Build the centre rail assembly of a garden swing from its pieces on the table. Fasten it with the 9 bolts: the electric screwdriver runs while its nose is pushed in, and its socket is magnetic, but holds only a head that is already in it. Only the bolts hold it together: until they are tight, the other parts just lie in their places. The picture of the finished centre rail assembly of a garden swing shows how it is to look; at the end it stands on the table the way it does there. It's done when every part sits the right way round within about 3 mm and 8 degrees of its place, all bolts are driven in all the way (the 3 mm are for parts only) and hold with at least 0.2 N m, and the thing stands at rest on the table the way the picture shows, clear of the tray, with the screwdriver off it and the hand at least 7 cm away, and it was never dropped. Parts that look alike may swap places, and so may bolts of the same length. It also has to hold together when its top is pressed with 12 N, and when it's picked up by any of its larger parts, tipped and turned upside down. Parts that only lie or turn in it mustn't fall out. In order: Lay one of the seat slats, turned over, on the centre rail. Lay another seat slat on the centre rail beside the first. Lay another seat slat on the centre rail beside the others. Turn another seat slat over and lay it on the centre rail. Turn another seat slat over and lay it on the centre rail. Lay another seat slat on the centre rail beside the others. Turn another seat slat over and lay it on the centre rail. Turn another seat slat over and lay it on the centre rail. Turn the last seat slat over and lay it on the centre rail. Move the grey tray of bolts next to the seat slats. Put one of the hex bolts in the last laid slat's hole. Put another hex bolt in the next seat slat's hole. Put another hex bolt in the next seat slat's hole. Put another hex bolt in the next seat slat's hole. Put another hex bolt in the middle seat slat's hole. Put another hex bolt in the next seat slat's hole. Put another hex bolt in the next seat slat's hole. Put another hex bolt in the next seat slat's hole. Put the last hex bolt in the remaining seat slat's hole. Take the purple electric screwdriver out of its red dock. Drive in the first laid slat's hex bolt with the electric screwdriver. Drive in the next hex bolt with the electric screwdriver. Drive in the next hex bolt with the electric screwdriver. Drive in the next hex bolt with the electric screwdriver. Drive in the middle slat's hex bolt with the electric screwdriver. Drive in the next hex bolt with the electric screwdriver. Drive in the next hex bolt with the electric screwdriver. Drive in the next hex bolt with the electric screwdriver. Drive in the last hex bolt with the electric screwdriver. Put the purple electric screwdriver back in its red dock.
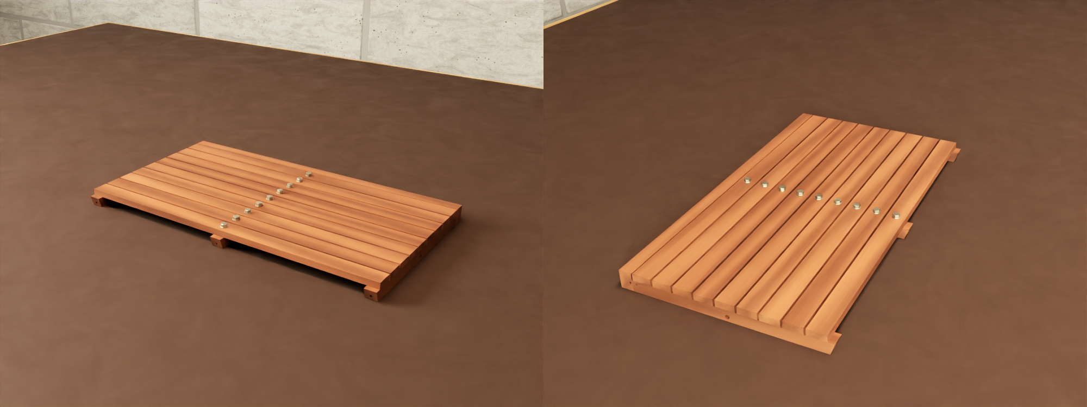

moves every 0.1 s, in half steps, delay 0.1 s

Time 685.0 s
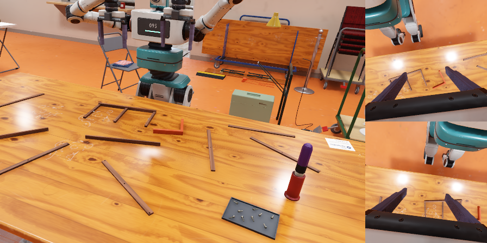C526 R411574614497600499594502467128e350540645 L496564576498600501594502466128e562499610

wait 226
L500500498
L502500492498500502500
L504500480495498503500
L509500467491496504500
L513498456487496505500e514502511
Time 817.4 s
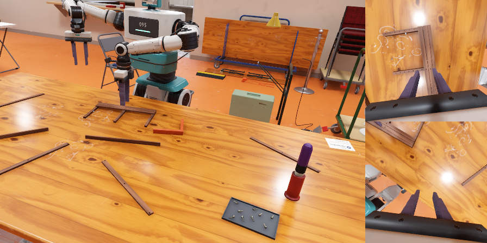C526 R363603615502600502402502481044e331529683 L435633560499600498517502599044e507548547

hold
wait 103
L500498500
L511488498500496500500
L523472497500490500500
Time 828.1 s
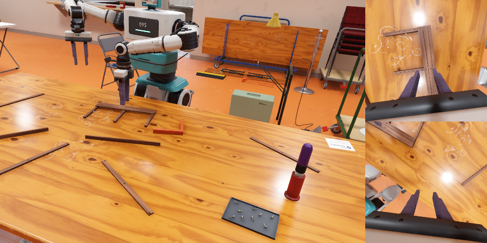C526 R363603615502600502402502481044e331529683 L435633560499600498517502599044e507548547

L540458496500484500500
L557450493500478500500
L571444490500472500500
L581442486500470498500
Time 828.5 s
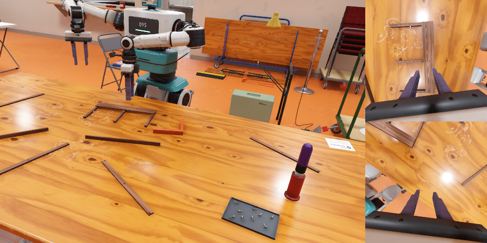C526 R363603615502600502402502481044e331529683 L443624559499600498505502600044e517544548

L582442486502468498500
L580444488502468498500
L574450489500472498500
L565456491500476498500
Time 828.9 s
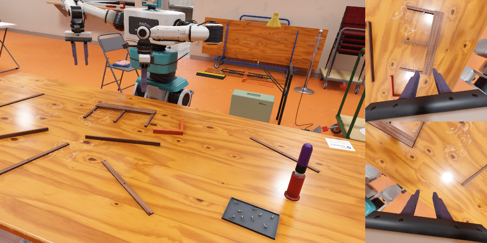C526 R363603615502600502402503481044e331529683 L461611556499600498481502598044e537540552

L548468494500482498500e544488523
L532480494500488498500
L515490495500494498500
hold
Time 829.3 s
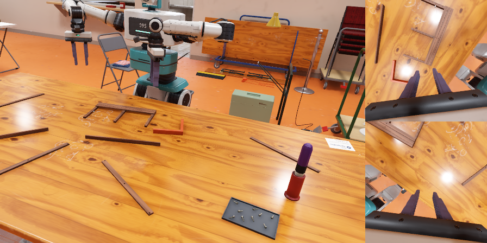C526 R363603615502600503402503481044e331530683 L472604555500600498467502594044e548538558

hold
L500500500
hold
hold
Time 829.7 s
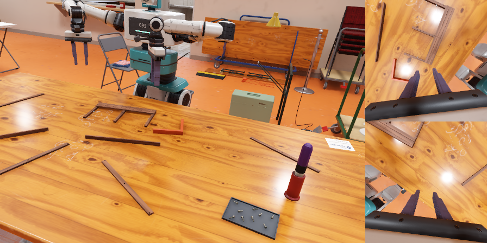C526 R363603615502600502402502481044e331530683 L473603555500600498466502594044e548538558

hold
B500500499
R497500505500502500500 L494500501 B500500489
R490500520500506500500 L478500499500504500500 B500500471
R482500537500510500500 L459500500500510500500 B500500456
R483500543500512500500 L453500502500512500500 B500500450
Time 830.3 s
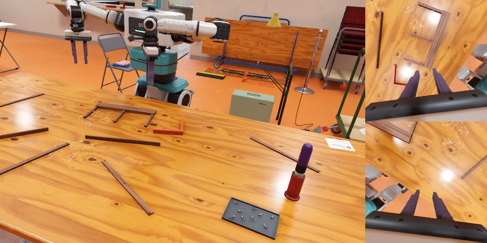C526 R359603624502600502401502490044e332531690 L463603554500600498474502596044e541538553

R492500531500508500500 L469500504500508500500 B500500454
R501500506500500500500 L496500501 B500500468
R507500477502494500500 L524500495500494502500
R511500455502490500500e493474447 L543500491500488502500
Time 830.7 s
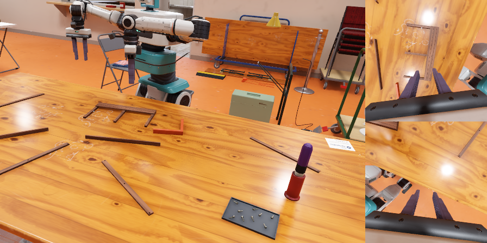C526 R353603642503600501400503506044e338534715 L445603556500600498490502599044e519537543

R511500455500488500500 L543500491500490500500
R507500475 L527500497500494500500
R502500492500498500500
L502500500
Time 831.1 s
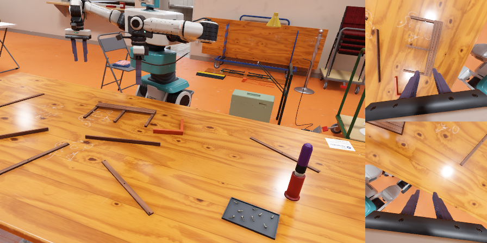C526 R356603634502600502400502499044e336530706 L453603555499600498483502598044e527538545

hold
hold
hold
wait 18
L500502498500496500503
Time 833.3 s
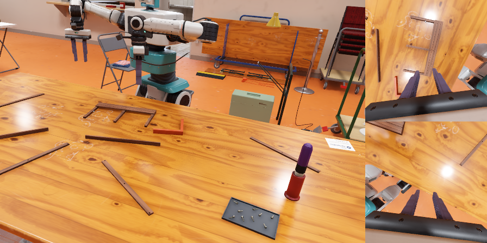C526 R356603634502600502400502499044e336529706 L453603555500600498483502599044e528538545

L504506491498484500500
L506512481498470500497
L507518475498458502500
L508522473496450501492
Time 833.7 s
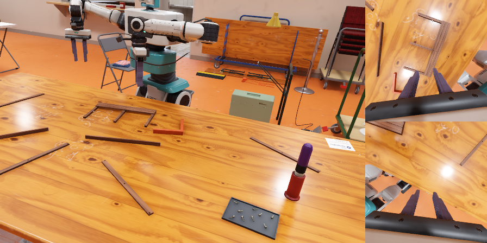C526 R356603634502600502400502499044e336529706 L454605552500600497467503594047e528539545

L510524471496448501500
L511522468495446503490
L511520466495444503500
L511520468495446503500
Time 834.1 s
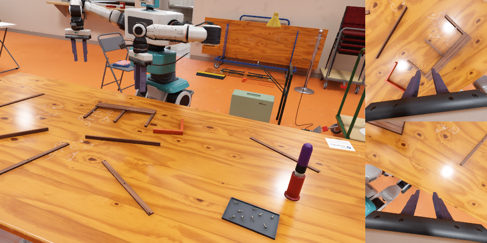C526 R356603634502600502400502499044e336529706 L455610545500600494431505573037e531541546

L508522469497446504500e509502504
L508522469497446504496
L509520467495446503500
L511520468495444503500
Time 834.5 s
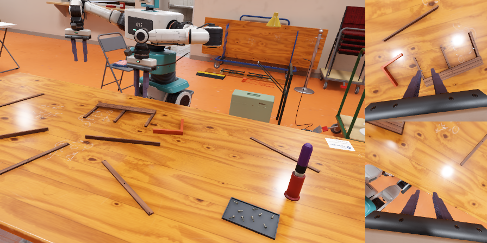C526 R356603634502600502400502499044e336530706 L457615538501600492408504538033e533542546

L511520468495444505500
L508520469495446505497
L508522469497446505500
L509522467496446507500
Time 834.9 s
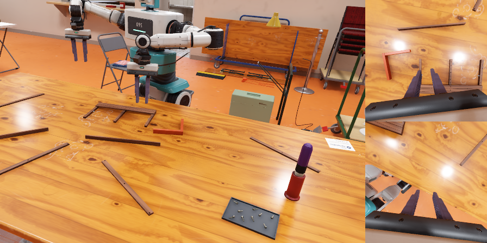C526 R356603634502600502400502499044e336530706 L459620530502599489400501496030e535545547

L508522469496446507500
L509522467494446507496e502500500
L510522469494446507500
L512520470496446507500
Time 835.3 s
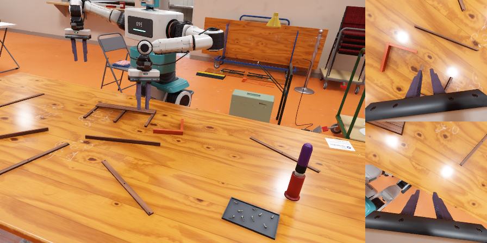C526 R356602634502600502400502499044e336529706 L461625522501599487411495455026e536546547

L511522468496446507500
L509520467496446509496
L508520469496446509500
L511520468496446509500
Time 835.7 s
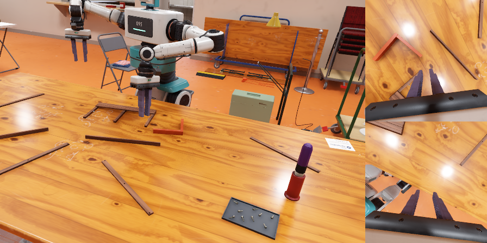C526 R356603634502600502400502499044e336529705 L464629515501599485438489422022e537548547

L509522467496446509500
L508520469496448511497
L506518473498454510507
L505514477498462508500
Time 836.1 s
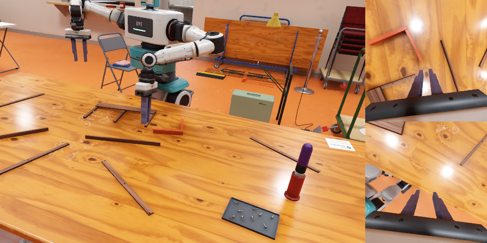C526 R356603634502600502400502499044e336529706 L466634508500598483475483405019e537550547

L503510486497474505500e498496500
Re500504500 L502506492497484504500
Le500498500
Re502506500
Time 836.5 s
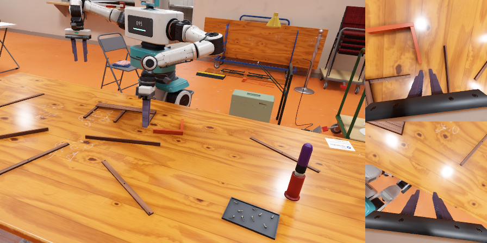C526 R356603634502600502400502499044e336529705 L467636505499598481493481402019e536551547

Le500494500
Re500506500 L502500500
Le498494500
Re502504500
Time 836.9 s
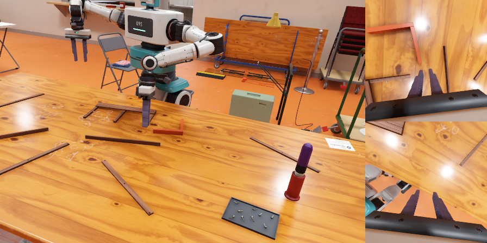C526 R356603634502600502400502499044e336529705 L467636505499598481493481402019e536550547

Le498496500
Re500504500
Le498494500
Re500506500
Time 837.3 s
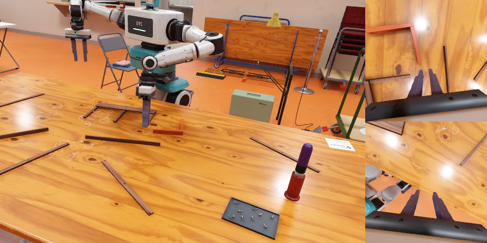C526 R356603634502600502400502499044e336529705 L467636505499598481493481402019e536551547

Le498494500
Re502506500
Le498496500
Re502506500
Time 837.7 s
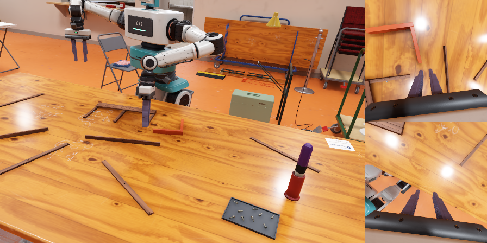C526 R356603634502600502400502499044e336529705 L467636505500598481493481402019e536551547

Le498492500
Re500506500
Le498492500
Re502506500
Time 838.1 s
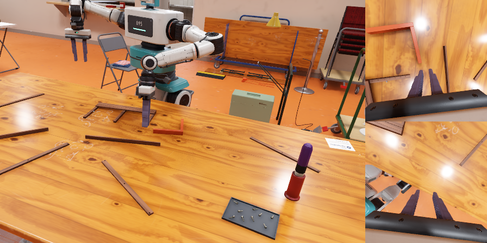C526 R356603634502600502400502499044e336529705 L467636505499598481493481402019e536551547

Le498494500
Re502506500
Le498494500
Re502508500
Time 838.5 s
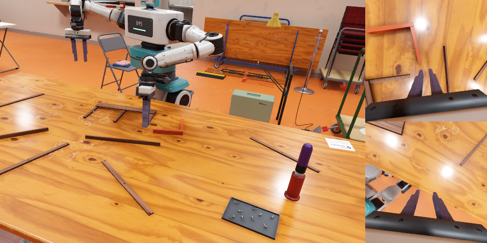C526 R356603634502600502400502499044e336528705 L467636505500598481493481402019e536551547

Le498492500
Re502508500
Le498492500
Re502506500
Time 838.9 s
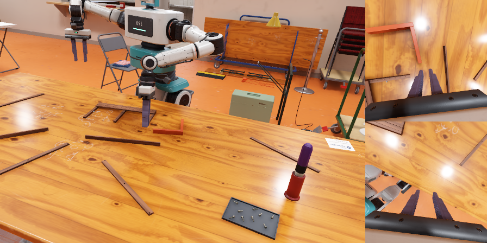C526 R356603634502600502400502499044e336529705 L467636505500598481493481402019e536551547

Le498494500
Re502508500
Le498492500
Re502506500
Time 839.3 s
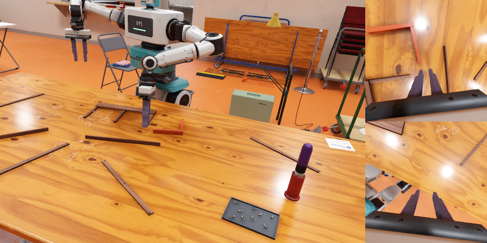C526 R356602634502600502400502499044e336529705 L467636504499598481493481402019e536551547

Le498492500
hold
hold
hold
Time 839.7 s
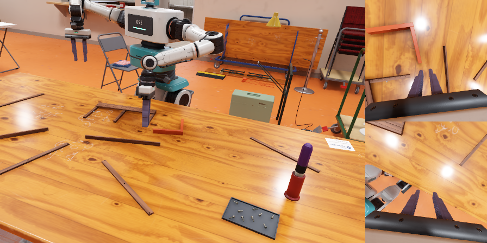C526 R356602634502600502400502499044e336527705 L467635504499598481493481402019e536550547

hold
hold
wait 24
L499500496502500500500
L499500477506500499500
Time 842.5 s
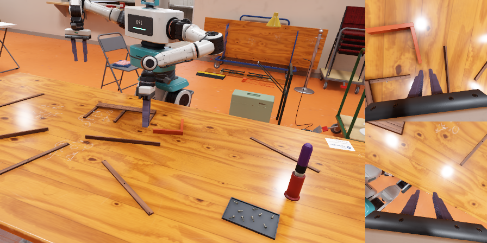C526 R356603634502600502400502499044e336528705 L467636504499598481493481402019e536550547

L496502458510500500500
L495504446515500499500
L494504440516500499500
L495502438515500499500
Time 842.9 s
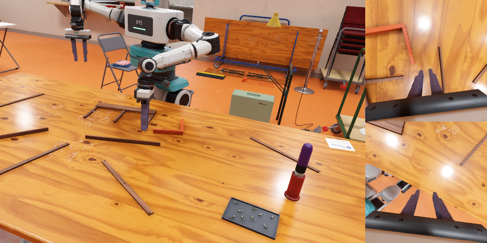C526 R356603634502600502400502499044e336528705 L467636496500599489493489401019e530550545

L496500440515502499500
L496506452511502498500
L499516467506500499500
L499520485
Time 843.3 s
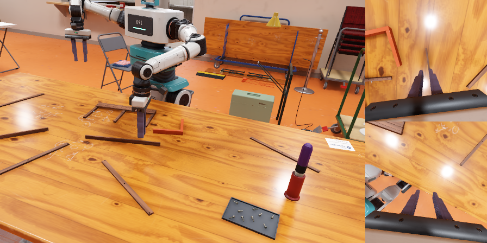C526 R356603634502600502400502499044e336528705 L465637484500600501492501400019e515553541

L500520498
L503514507
L502506511
L502500511
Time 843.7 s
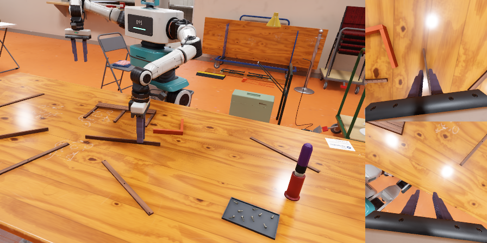C526 R356603634502600502400502499044e336528705 L465641483500600502492502400019e512555541

L502498511
L502500511
L502500509
hold
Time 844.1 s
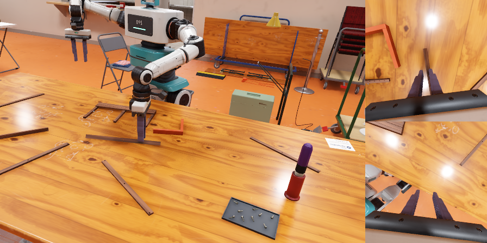C526 R356603634502600502400502499044e336528705 L466641486500600502492502400019e515555541

hold
hold
hold
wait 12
L494500501
